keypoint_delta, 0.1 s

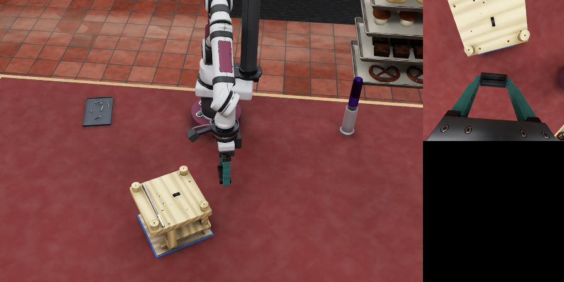R 23 1041 945, 0 100 0, -10 0 99, 59. Camera 1224, -1 70 71, 100 1 0

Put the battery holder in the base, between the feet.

R448497487504500511491500488
